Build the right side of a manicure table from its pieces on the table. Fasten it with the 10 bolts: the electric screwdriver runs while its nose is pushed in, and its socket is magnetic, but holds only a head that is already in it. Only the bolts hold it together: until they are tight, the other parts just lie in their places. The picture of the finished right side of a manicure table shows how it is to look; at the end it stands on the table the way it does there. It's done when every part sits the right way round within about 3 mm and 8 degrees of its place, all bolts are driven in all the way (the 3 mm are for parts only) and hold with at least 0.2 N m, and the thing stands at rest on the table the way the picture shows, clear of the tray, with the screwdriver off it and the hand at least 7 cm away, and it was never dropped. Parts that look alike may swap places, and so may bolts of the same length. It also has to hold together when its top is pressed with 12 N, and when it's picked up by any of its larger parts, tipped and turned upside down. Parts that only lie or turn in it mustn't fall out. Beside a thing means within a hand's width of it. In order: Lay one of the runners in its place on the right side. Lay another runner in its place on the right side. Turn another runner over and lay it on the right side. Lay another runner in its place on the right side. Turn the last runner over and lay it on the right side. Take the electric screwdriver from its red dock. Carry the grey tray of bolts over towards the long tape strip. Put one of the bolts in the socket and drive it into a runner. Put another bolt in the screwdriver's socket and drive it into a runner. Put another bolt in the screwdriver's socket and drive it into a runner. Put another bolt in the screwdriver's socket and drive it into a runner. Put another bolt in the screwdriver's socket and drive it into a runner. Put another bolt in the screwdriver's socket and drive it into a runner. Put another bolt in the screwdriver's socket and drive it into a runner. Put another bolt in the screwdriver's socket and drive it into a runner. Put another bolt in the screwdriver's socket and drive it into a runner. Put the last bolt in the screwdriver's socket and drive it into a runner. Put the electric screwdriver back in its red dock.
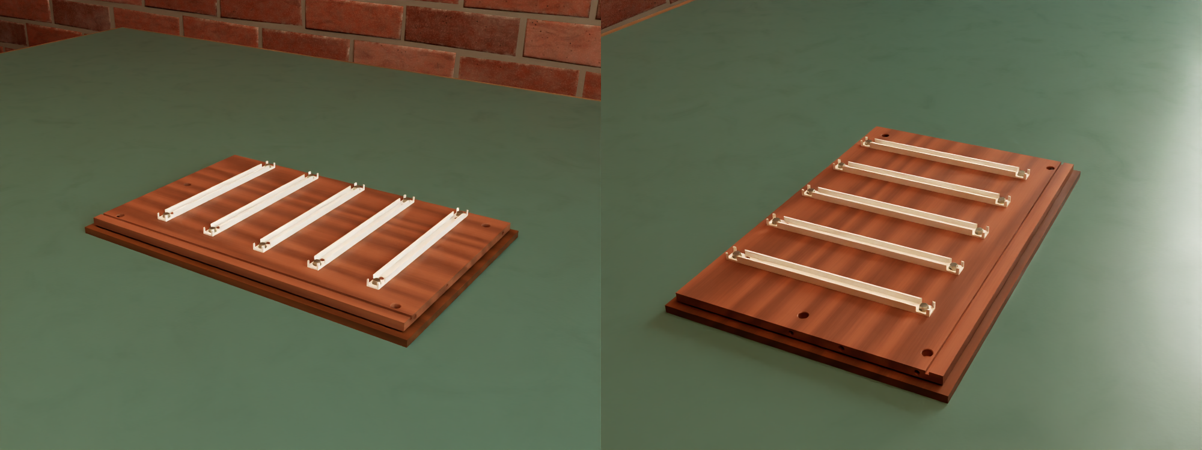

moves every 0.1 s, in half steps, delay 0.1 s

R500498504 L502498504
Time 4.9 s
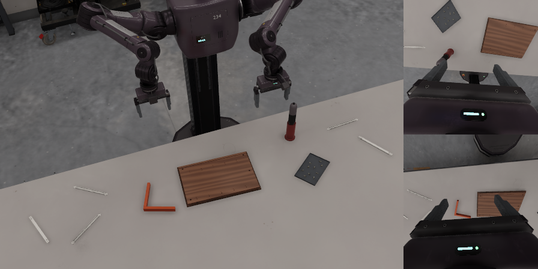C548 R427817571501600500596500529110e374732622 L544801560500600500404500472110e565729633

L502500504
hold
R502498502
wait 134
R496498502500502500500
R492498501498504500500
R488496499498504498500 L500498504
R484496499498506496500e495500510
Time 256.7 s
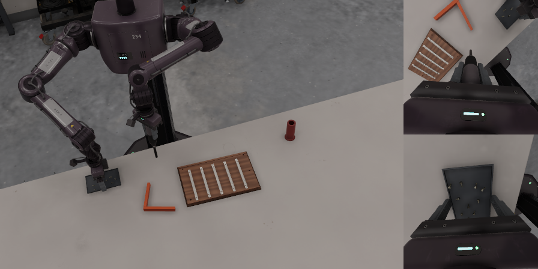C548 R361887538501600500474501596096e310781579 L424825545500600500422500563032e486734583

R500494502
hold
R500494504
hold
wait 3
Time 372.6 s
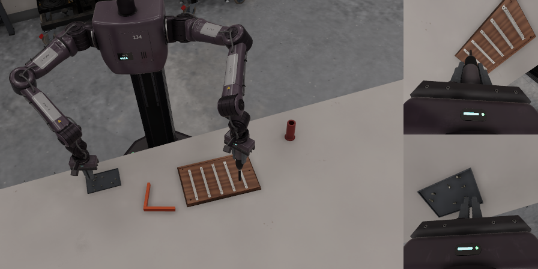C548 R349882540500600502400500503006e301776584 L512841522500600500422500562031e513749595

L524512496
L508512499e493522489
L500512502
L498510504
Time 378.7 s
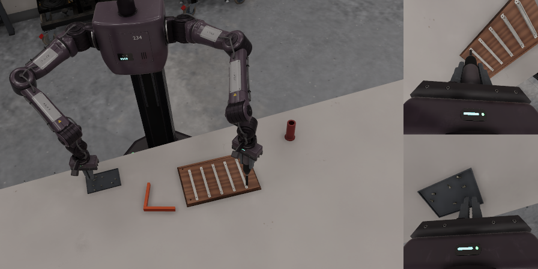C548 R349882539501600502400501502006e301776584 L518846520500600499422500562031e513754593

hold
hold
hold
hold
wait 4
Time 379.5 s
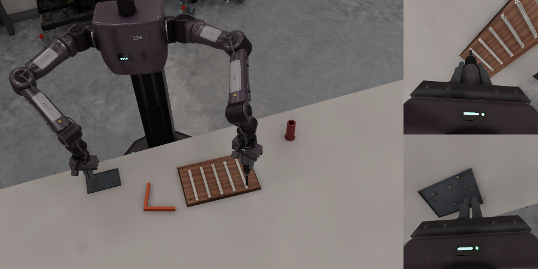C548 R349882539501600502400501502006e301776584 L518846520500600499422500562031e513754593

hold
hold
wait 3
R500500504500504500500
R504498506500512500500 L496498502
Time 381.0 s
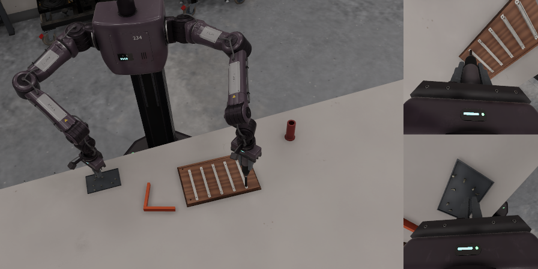C548 R358882543502600501429501570006e303781583 L517848520500600499422501562031e512755592

R521500506500548500500
R512500505500532500500
R506498503500518498500
hold
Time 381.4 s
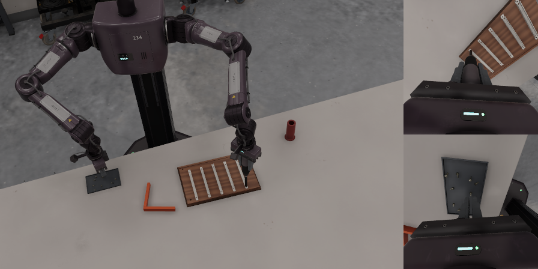C548 R362882544502600500459501591006e305784582 L517849520500600499422501562031e512755592

hold
hold
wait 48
R500500502
R498504502500502500500 L500500504
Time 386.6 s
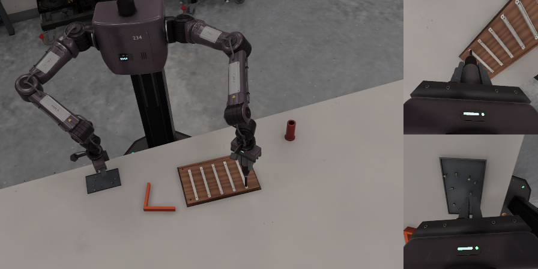C548 R363882544503600500462501592006e305784583 L517849520500600499422501562031e512755592

R498508502500504500500 L500498504
R498510502500506500500 L502500504
R498510502500506500500 L502500504
R500512500500504500500 L502500504500500500500
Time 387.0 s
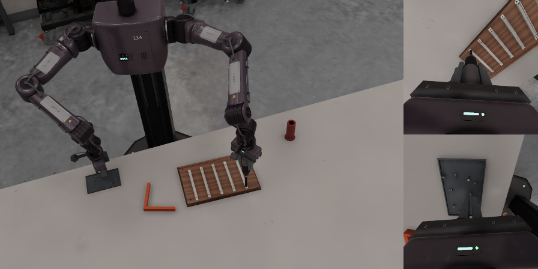C548 R363883544503600500464501593006e305785583 L517848520500600499422500562031e512755592

R500510500500504500500
R500508502 L500502502
R498506502 L498502502
R498506502 L496502502
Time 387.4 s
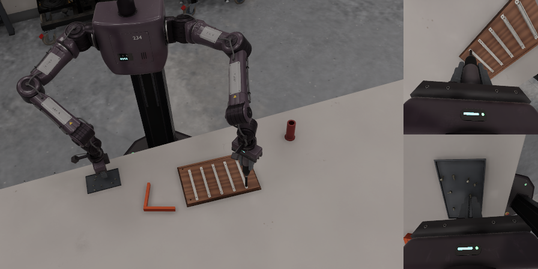C548 R363886544503600500467500594006e306786582 L517849520499600499422500562031e512756592

R498504502
hold
R498500502
hold
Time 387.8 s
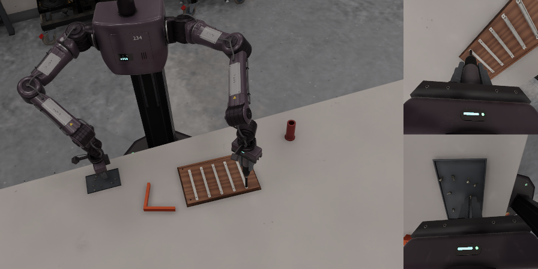C548 R363887544503600500467500594006e306787583 L517850520500600499422500563031e512756592

hold
R498500502
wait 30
R498500502500500500494
hold
L496498504
L498500504
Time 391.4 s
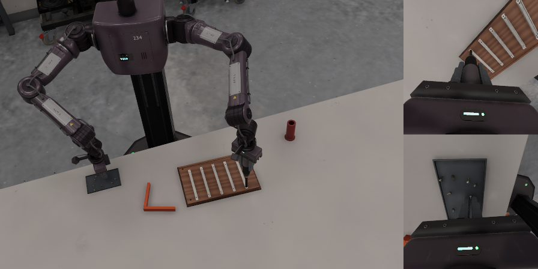C548 R363887544502600501467500594003e306787582 L517850520500600499422500563031e512756592

L498502502
L498506502
L498508502
hold
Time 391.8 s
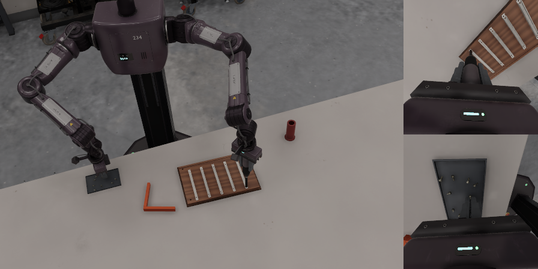C548 R363887544502600500467500594002e306787582 L517850520500600499422500562031e512756592

L498506504
hold
hold
hold
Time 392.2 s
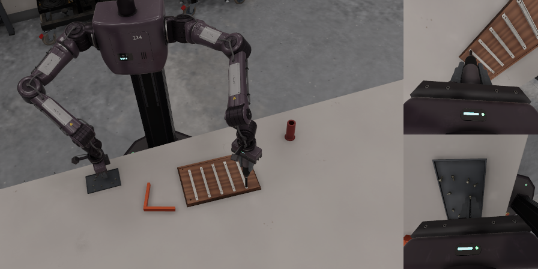C548 R363887544502600500467500594002e306787582 L517850520500600499422500562031e512757592

hold
hold
hold
hold
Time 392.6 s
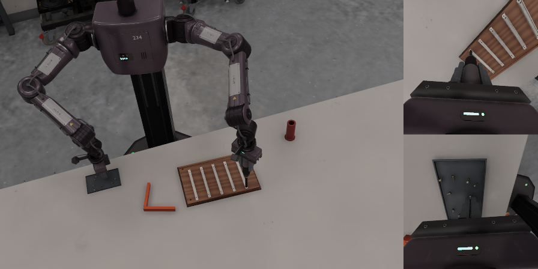C548 R363887544502600500467500594002e306787582 L517850520500600499422500562031e512757592

hold
hold
hold
hold
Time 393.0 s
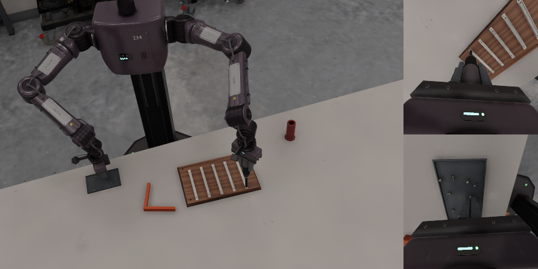C548 R363887544502600500467500594002e306787582 L517850520500600499422500562031e512757592

hold
hold
R500498502
R500494502
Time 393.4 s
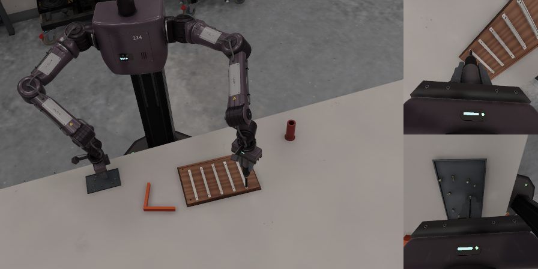C548 R363887544502600500467500594002e306787582 L517850520500600499422500562031e512757592

R502486502 L498506502
R500476502e502484496
R502468502498496498500 L498508504
R506466502496486494500 L498510504
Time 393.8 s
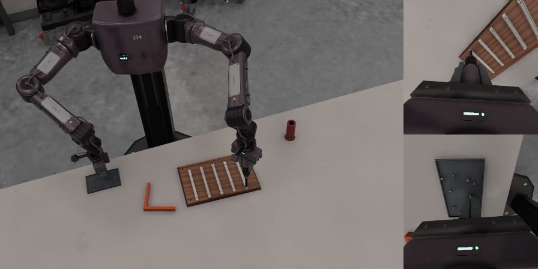C548 R363883544503600500467501594002e306785582 L517851520500600500422500562031e512757591

R512472501493476489500 L498510502
R522478500489464483500 L498510502e498520494
R530484502482454479500 L498512502
R534490501476448478500
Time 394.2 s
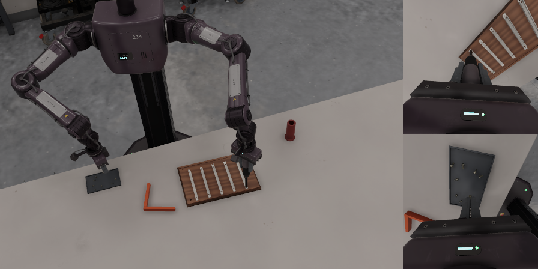C548 R367878544513599494447512584002e301782585 L517851520500600500422500562031e512758591

R538492501472444478500 L498512504
R538492503470444478500
R538492503466446481500
R538490501462446481500e476500526
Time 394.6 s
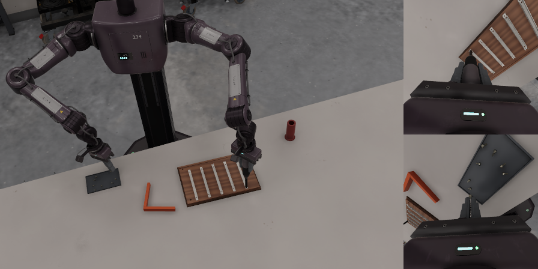C548 R375876544533593483422537550002e294782592 L517851520500600499422501562031e512758591

R536490501459448483500
R536490501457450485500
R536490501455452488500
R536490501451454488500
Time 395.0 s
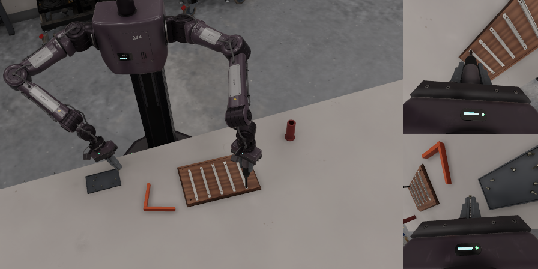C548 R383874544553580472417555501002e289783598 L517851520500600499422501562031e512759591

R534488501449456490500
R532488503445460492500
R534490503443462493500e502514504
R534488501441464493500
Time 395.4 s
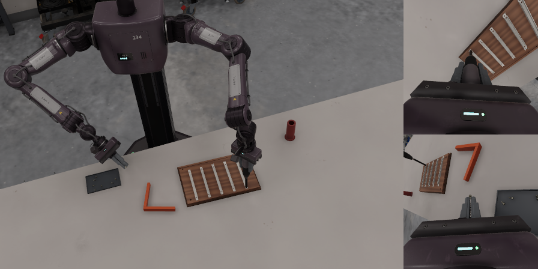C548 R391871545568563463428551453002e287786601 L517851520500600499422501562031e512759591

R534486501441468495500
R534488503439472495500
R536488499442476497500
R540492495450480498500
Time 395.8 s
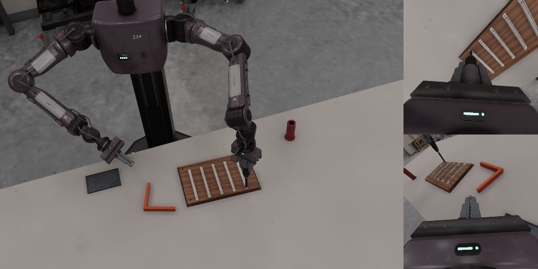C548 R398869545580542456444523420002e290791601 L517851520500600500422501562031e512758591

R542498493460486499500
R539502489474492498500
R533504487486498499500
R525502490
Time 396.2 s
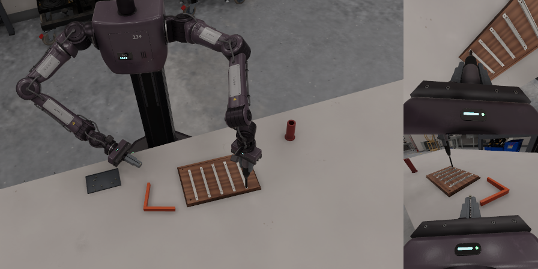C548 R407868542584529454452501412002e296798597 L517851520500600500422501562031e512758591

R515502493
R508500497500500500500
R502500500
hold
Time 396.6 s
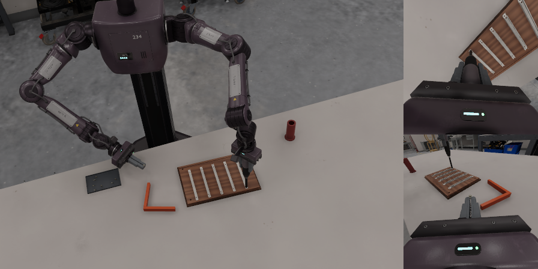C548 R410869541584528454452500412002e299800595 L517851520500600500422501562031e512758591

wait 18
L498510502
L496508502498500500500
L492506505498500496500
L486504505497502492500
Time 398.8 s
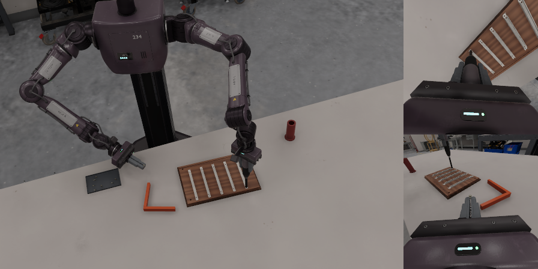C548 R410869541584528454452500412002e299800595 L517851520501600499422501562031e512758591

L480504506495502484500
L473506508494500480500
L471508508494500476500
L469512509494500476500
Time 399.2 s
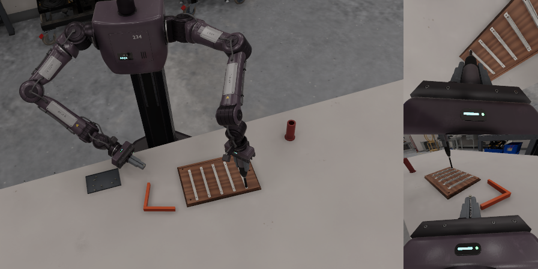C548 R410869541584528454452500412002e299800595 L513851521513599497423512562031e513757592

L469512509494500476500
L471512508494502476500
L473510508494502480500
L476504506497500484500
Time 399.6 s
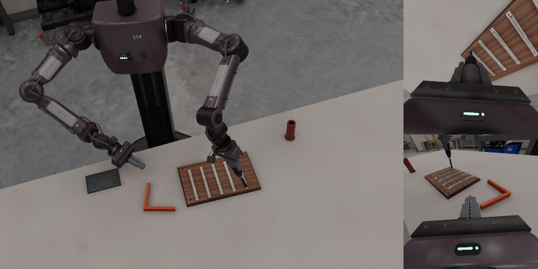C548 R410869541584528454452500412002e299800595 L506853522533594493427531561031e509756589

L480494506497500490500
L477482508
L463464509501500508500
L447454514503500514500
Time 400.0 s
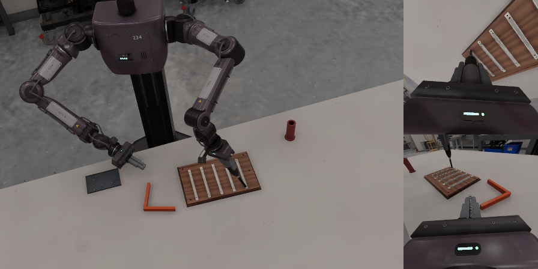C548 R410869541584528454452500412002e299800595 L501852523541591490430538561031e506755587

L429448516504500520500e488464501
Re505496494 L417446519506500524500e482452501
L413444519506500526500e482454503
L411444521506500526500
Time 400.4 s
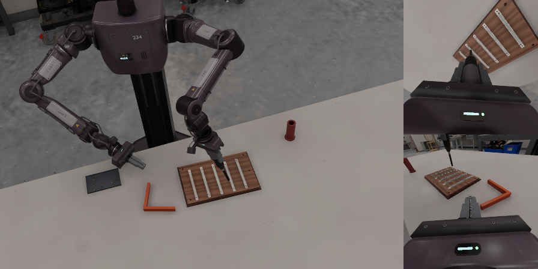C548 R410869541584528454452500412002e299799595 L487841526527596493425525562031e505748588

L407444520506500528500e484466503
L407446520504500526500
L405454520504500520500e475472494
L403466520503500516500e463470489
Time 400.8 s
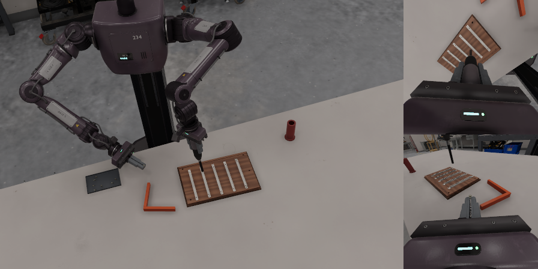C548 R410869541584528454452500412002e299799595 L467829530508600497422508562031e503740590

L401478520503500510500
L399488522
L399494520500500502500e443496471
L399496520
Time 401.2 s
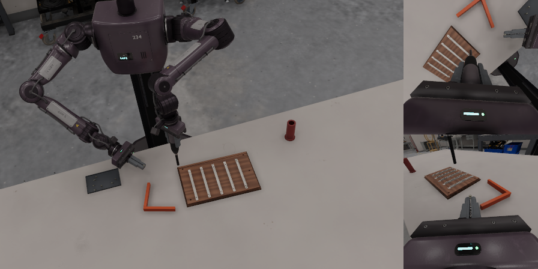C548 R410869541584528454452500412002e299799595 L445824534500600500422500562031e495736586

L400494524e434490475
L406494526e428482484
L413498521
L427504516
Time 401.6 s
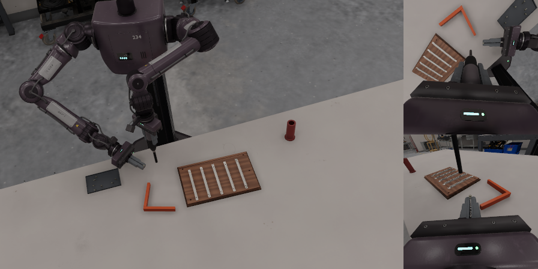C548 R410869541584528454452500412002e299799595 L422824539500600500422500562031e481733582

L451510512
L475512508e473506492
L490510505
L498508504
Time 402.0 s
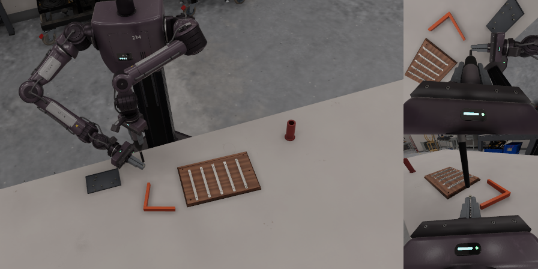C548 R410869541584528454452500412002e299799595 L410827541500600500422500562031e472734579

hold
L502500504
hold
hold
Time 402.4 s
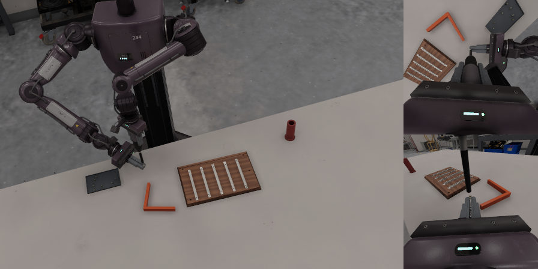C548 R410869541584528454452500412002e299799595 L409828541499600500422500562031e471735579

L502498502
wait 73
L502500502
L502504500
L504506500
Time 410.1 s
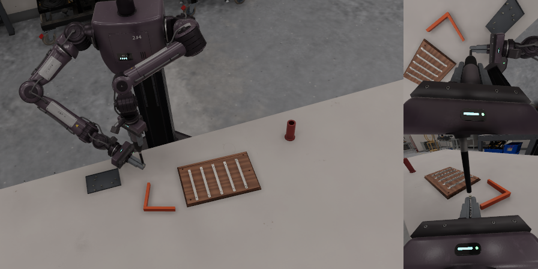C548 R410869541584528454452500412002e299799595 L409829541499600500422500562031e471735578

R500498502 L504508502
L504508502
L502506502
L500502502
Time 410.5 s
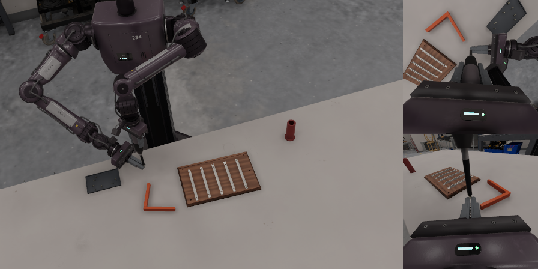C548 R410869541584528454452500412002e299799595 L410831541500600500422500562031e471737578

hold
L502498502
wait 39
L500496504
L498498504
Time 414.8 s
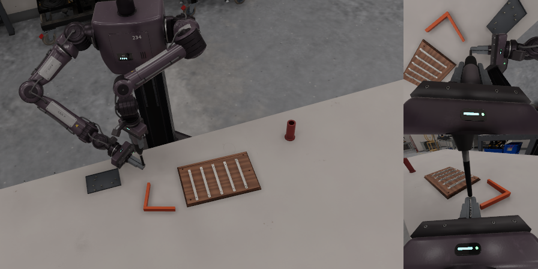C548 R410869541584528454452500412002e299799595 L410832541499600500422500562031e471737578

hold
L500500504
L502500502500506502500
L504500502500518502500
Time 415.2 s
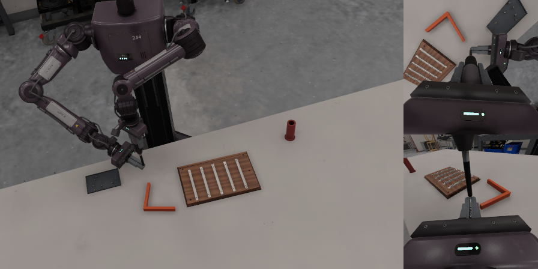C548 R409869541584528454452500412002e299799595 L409832541500600499422500562031e471737578

L502500502500526500500
L502498504498526500500
L500498504498526500500
L502500504500526500500e492492503
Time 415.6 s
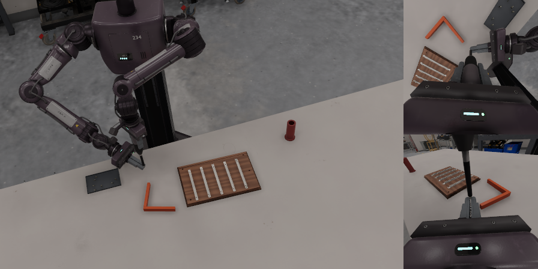C548 R410869541584529454452500412002e299799595 L410832541500600499433500575031e470736578

L502500502500528500500
L500498502500528500500
L500498504500526500500
L502500504500526502500
